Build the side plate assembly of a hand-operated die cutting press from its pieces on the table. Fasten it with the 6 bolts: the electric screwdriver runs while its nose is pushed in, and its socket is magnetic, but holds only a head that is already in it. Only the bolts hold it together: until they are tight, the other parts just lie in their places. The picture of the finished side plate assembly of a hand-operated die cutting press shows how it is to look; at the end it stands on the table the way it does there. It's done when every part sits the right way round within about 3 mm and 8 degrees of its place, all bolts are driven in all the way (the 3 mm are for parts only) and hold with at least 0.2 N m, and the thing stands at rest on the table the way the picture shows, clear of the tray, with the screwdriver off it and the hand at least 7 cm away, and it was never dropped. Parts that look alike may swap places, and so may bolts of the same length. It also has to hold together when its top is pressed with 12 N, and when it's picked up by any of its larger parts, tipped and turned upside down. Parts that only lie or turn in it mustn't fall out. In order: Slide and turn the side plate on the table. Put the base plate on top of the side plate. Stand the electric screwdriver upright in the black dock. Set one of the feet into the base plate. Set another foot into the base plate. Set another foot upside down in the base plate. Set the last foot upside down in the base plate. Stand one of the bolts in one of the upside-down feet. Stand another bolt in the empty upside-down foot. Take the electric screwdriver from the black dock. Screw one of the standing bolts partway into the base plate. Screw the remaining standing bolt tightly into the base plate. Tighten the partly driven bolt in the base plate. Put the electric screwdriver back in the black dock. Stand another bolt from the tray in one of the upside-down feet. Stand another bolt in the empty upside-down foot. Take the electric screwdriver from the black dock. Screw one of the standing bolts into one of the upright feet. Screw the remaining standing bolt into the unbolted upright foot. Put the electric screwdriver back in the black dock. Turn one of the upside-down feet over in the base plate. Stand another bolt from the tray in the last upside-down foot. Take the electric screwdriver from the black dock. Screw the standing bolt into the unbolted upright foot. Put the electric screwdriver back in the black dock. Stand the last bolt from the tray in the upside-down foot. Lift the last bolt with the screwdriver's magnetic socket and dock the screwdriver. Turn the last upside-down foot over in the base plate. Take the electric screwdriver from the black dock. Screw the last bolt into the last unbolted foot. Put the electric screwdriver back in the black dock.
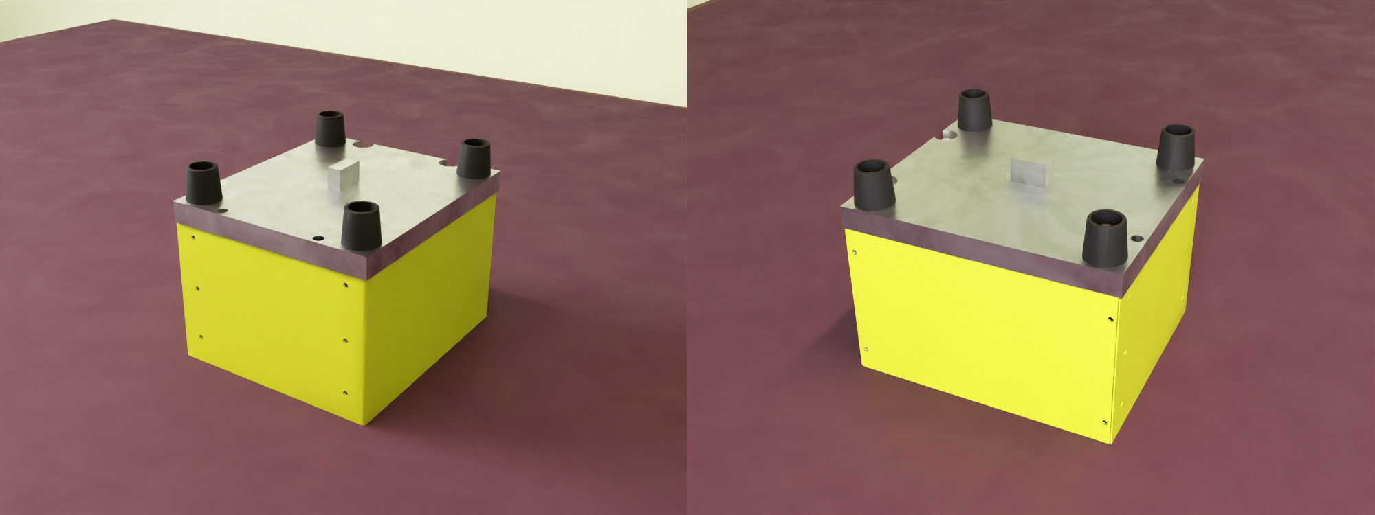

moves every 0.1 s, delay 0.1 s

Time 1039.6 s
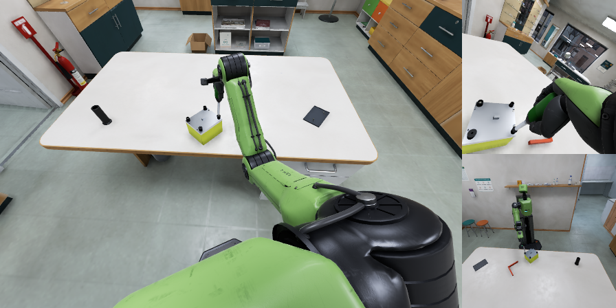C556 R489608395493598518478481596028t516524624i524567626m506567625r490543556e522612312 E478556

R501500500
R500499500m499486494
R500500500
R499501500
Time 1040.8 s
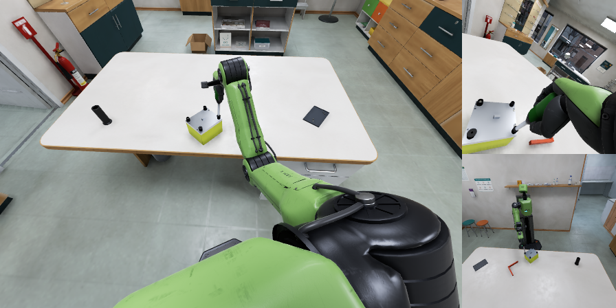C556 R489610395493598519478480595028t515524624i524567625m505567625r490543556e522613312 E478556

hold
R501503500
R501501500
R501499500
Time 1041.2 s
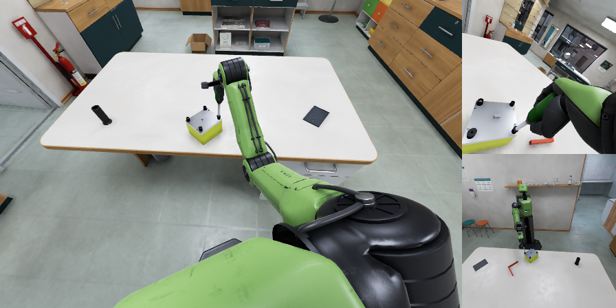C556 R489610395493598519478480595028t514524624i524567625m505567625r490543556e522613312 E478556

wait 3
Rt504532488
hold
hold
R500499500
R500498499
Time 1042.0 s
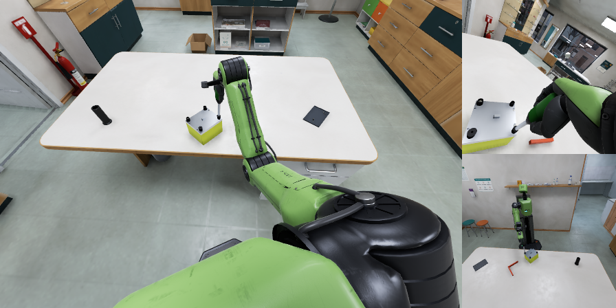C556 R489610395493598519478480596028t514524624i524567625m505567625r490543556e522613311 E478556

R500496499
R500493499
R500491498
R500491498
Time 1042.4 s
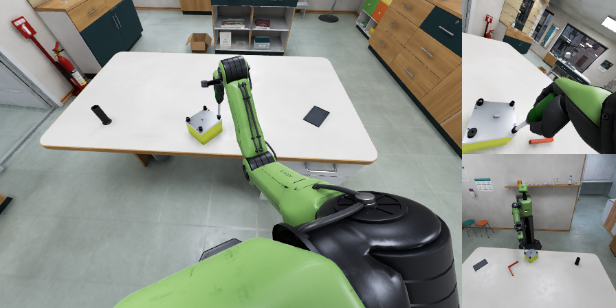C556 R489609395493598518478481596028t515524624i524567625m505567625r490543556e522612311 E478556

R500491498
R500490500499500500500
R499490502498500499500
R498492506497499498500
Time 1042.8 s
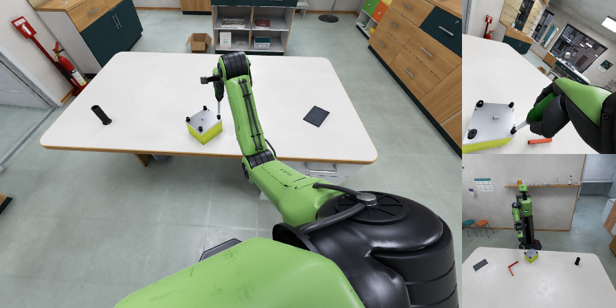C556 R489606394493598518478481596028t515524624i524567625m505567625r490543556e522611313 E478556

R497493509495499497500
R497494512494499496500
R496494513494498496500
R495495512494498496500
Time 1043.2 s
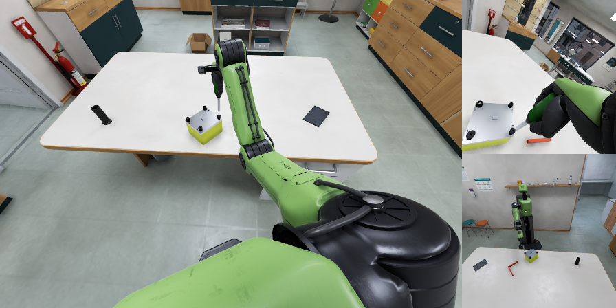C556 R488603398497599511476489596028t515524624i524567625m505567625r490543556e519604318 E478556

R495495510494498497500
R497496508496498498500
R498496505498499498500
hold
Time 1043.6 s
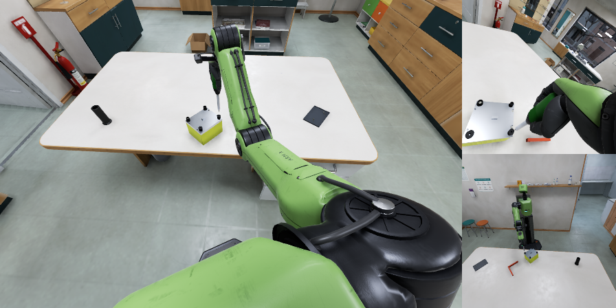C556 R487602402502600502473498596028t515524624i524567625m505567625r490543556e517596323 E478556

R500498500500500500500
R500499500
hold
hold
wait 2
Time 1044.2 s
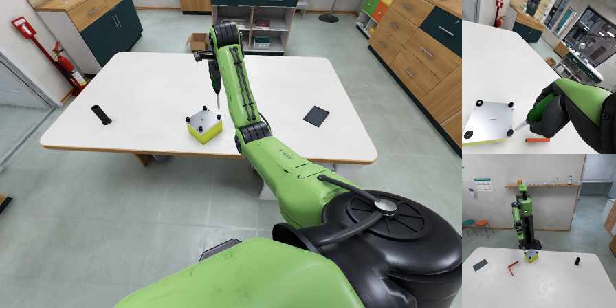C556 R486602403502600501472499596028t515524624i524567625m505567625r490543556e516595324 E478556

Rm501486495
hold
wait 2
Rt504532488
hold
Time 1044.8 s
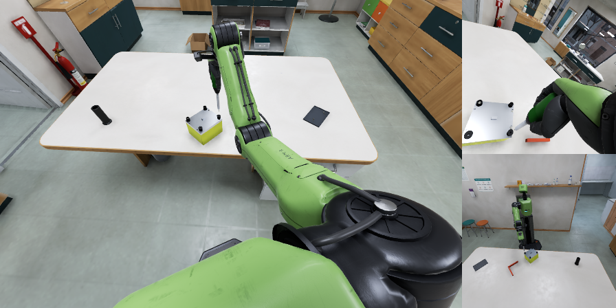C556 R486602403502600501472499596028t515524624i524567625m507567625r490543556e516595324 E478556

hold
hold
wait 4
Rt504533488
hold
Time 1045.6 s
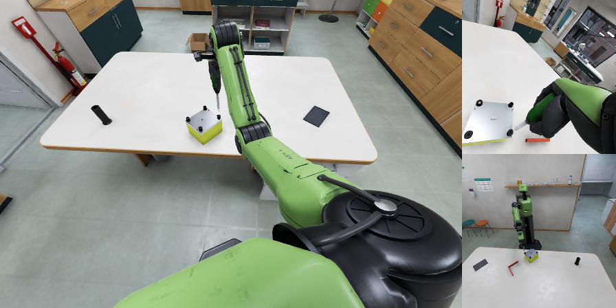C556 R486602403502600501472499596028t515524624i524567625m507567625r490543556e516595324 E478556

hold
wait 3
Rm499486494
hold
hold
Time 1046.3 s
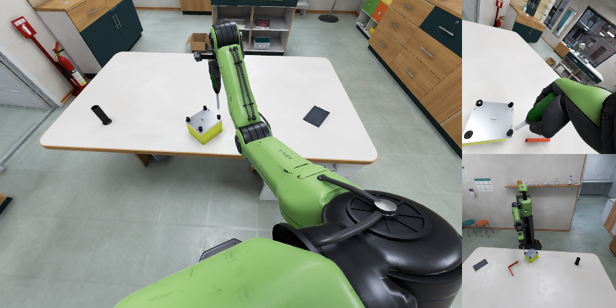C556 R486602403502600501472499596028t515524624i524567625m506567625r490543556e516595324 E478556

hold
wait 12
R495497499500499500500
R486495499500496500500
R473492498500493500500
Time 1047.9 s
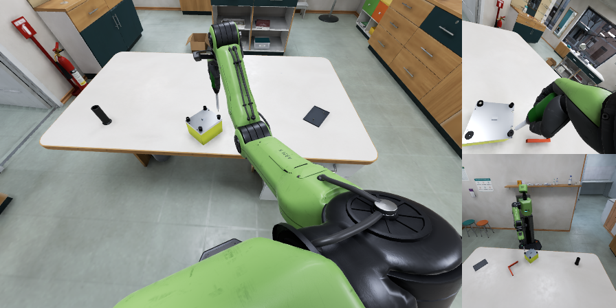C556 R485601403502600501471499596028t515524624i524567625m506567625r490543556e516594324 E478556

R460491495499490500500
R453488492500488500500
R451487488500487500500
R458487487500488500500
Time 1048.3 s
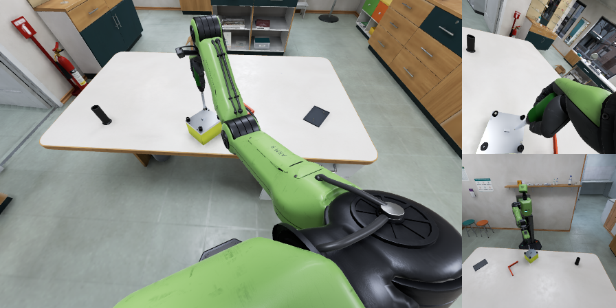C556 R468598401502600501456500590028t515524624i524567625m506567625r490543556e507589324 E478556

R470490489500492500500
R483494493500496501500
R493497497
R498498499
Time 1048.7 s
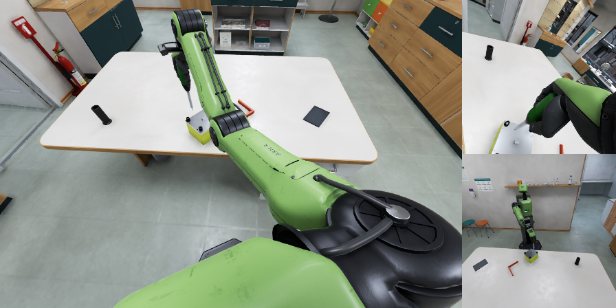C556 R457595397501600500447500585028t516524624i524567625m506567625r490543556e500584323 E478556

hold
hold
B502500498
R505499500 B511500489
R515499504501502499500 B525499474
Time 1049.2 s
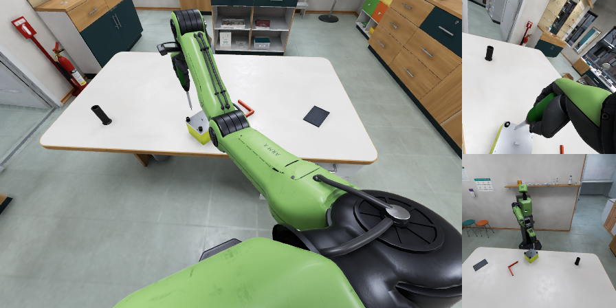C556 R457595397501600501447500585028t516524624i524567625m506567625r490543556e500584323 E478556

R527501509500505499500 B535499461
R529503511499506499500 B535499460
B524499472
R494495494500499500500
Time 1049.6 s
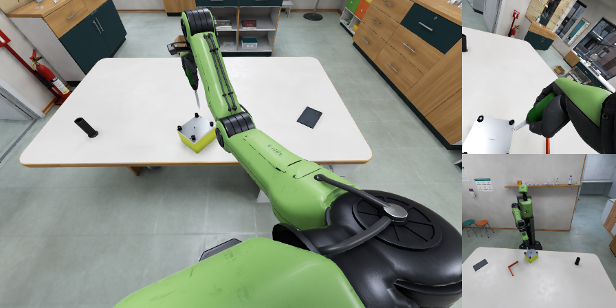C557 R466596399503600501452501588028t516524624i524567625m506567625r490543556e504586322 E478556

R477493488501495501500
R472494488501494501500
R478498495500496501500
R489502501t503532488
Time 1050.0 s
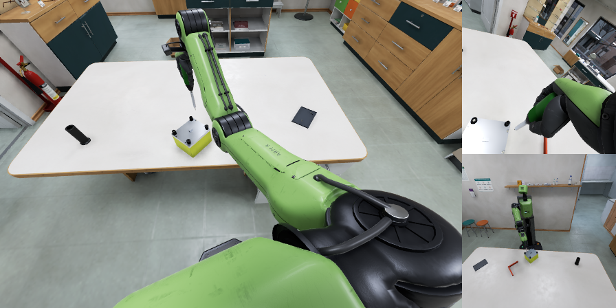C556 R459594398502600501448500586028t516524624i524567625m506567625r490543556e501585324 E478556

R497500500500499500500
hold
R500497497
R501499500
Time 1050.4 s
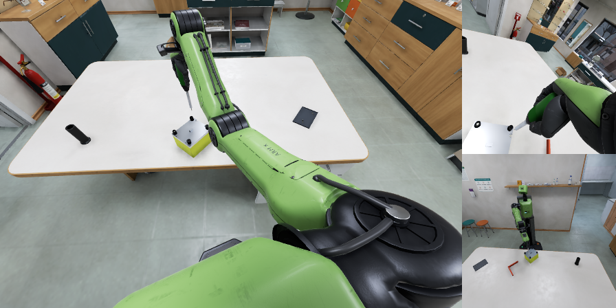C556 R456595397501600501446500584028t516524624i524567625m506567625r490543556e499584322 E478556

hold
R499501501
R495507503
R493514507
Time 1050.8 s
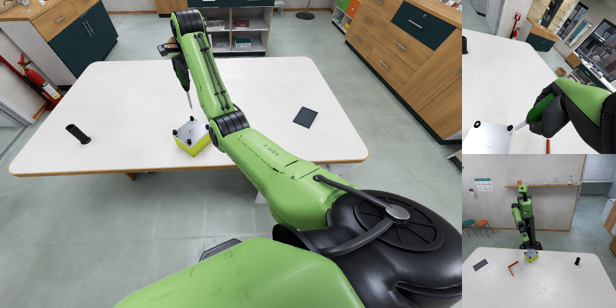C556 R457595397501600501446500584028t516524624i524567625m506567625r490543556e500584322 E478556

R493518509
R494517509
R496509505
hold
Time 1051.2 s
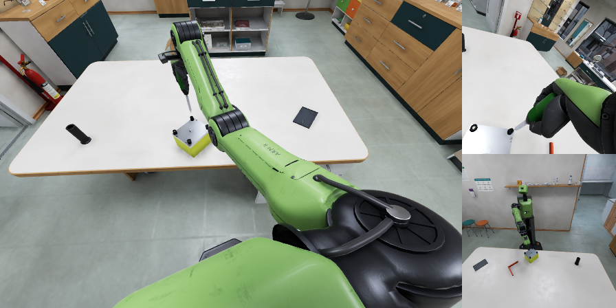C556 R454603401502600500446500584028t516524624i524567625m506567625r490543556e499583322 E478556

hold
hold
hold
hold
hold
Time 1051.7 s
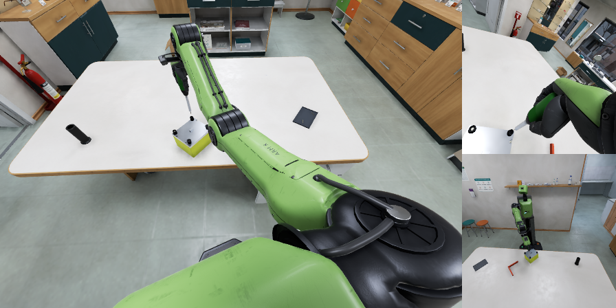C556 R453603401501600501446500584028t516524624i524567625m506567625r490543556e499583322 E478556

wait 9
R500499498
R500501496500499500500
R499504495
R499506495500499500500
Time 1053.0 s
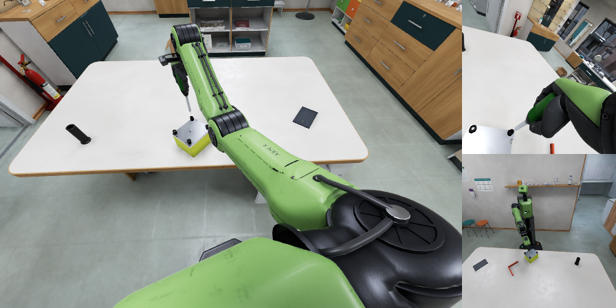C556 R453604401501600501446500584028t516524624i524567625m506567625r490543556e499584322 E478556

R499507495500499500500t502532488
R500507497
R500506499
R500503500
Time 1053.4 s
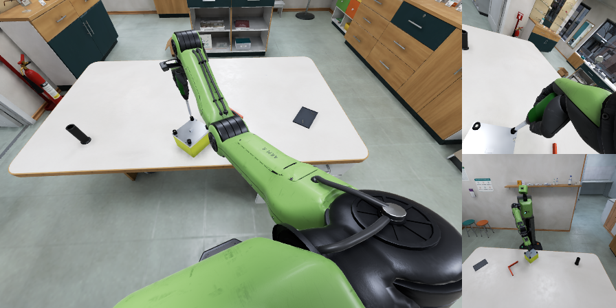C556 R453607399501600501445500583028t515524624i524567625m506567625r490543556e499587321 E478556

R500501499
hold
hold
hold
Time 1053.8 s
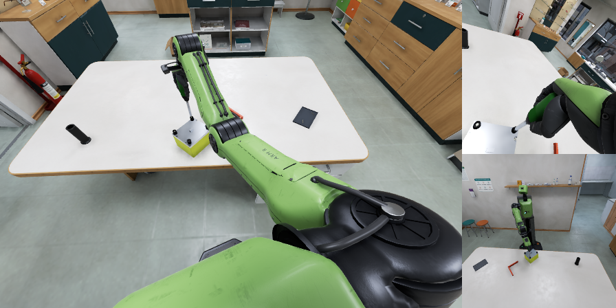C556 R453609399501600501445500583028t515524624i524567625m506567625r490543556e499588320 E478556

Rt504532488
hold
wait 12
R500498500
R500497500
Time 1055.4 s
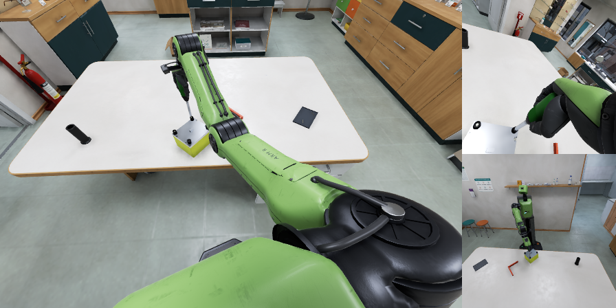C556 R453609399501600501445500583028t515524624i524567625m506567625r490543556e499588320 E478556

R500497501
hold
R501499501
hold
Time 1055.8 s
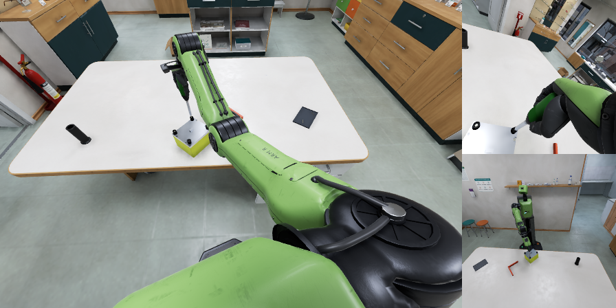C556 R453608399501600501445500584028t515524624i524567625m506567625r490543556e499587321 E478556

hold
R500498499
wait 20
R500500499
hold
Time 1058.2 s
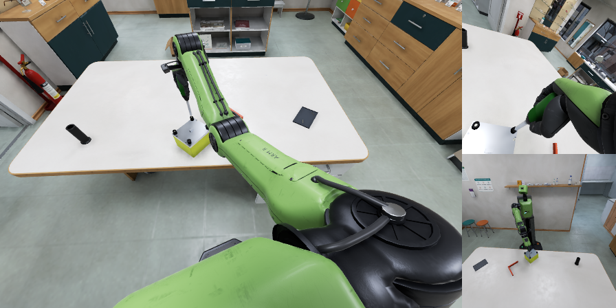C556 R453608400502600501445500584028t515524624i524567625m506567625r490543556e500587321 E478556

R500501500
R500501500m500485494
hold
R501500499
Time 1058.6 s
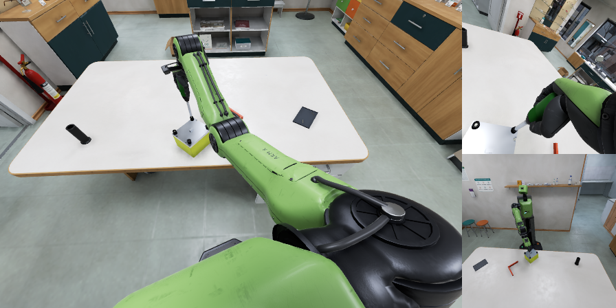C556 R453609400502600501445500584028t515524624i524567625m506567625r490543556e500588320 E478556

hold
R500500500
R499500500
hold
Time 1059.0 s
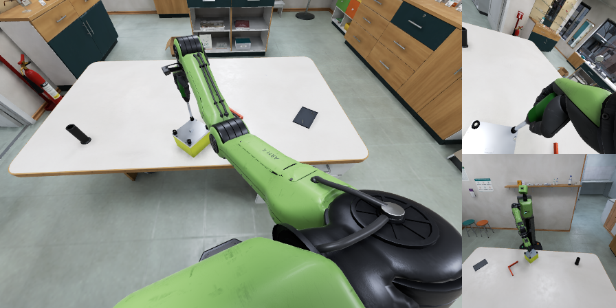C556 R453610400502600501445500584028t516524624i524567625m507567625r490543556e500588320 E478556

hold
hold
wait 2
R500500499
R501501499
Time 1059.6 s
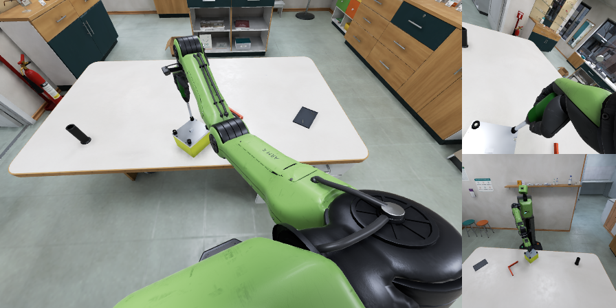C556 R453610400501600501445500584028t516524624i524567625m507567625r490543556e500588320 E478556

hold
R501499500
R502499500
hold
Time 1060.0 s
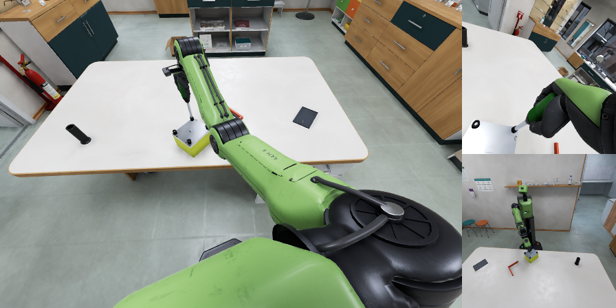C556 R454611400502600501445500584028t516524624i524567625m507567625r490543556e500589320 E478556

R502499500500500500500
hold
R501498499
R501498499
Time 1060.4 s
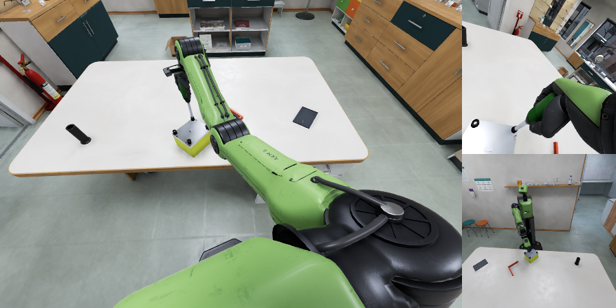C556 R454611400502600501445500584028t516524624i524567625m507567625r490543556e500589320 E478556

hold
hold
hold
hold
